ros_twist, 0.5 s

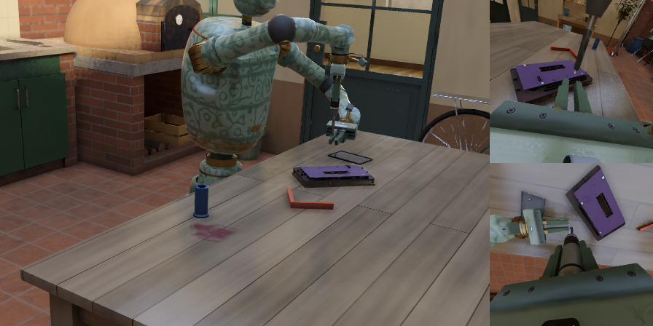R 457 38 270, 0 0 -100, 36 -93 0, 31. L 456 61 102, 14 -97 -22, -99 -14 0, 12. Base. Camera 1324 -1947 692, -50 81 -30, 84 54 5

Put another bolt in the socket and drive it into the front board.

right_twist: {linear: {x: 0.012, y: -0.162, z: -0.023}, angular: {x: 0.00, y: 0.01, z: -0.63}}
right_gripper: {position: 0.021}
left_twist: {linear: {x: 0.048, y: -0.130, z: -0.016}, angular: {x: 0.30, y: -0.03, z: -0.30}}
left_gripper: {position: 0.012}
cmd_vel: {linear: {x: 0.000, y: 0.000}, angular: {z: 0.000}}
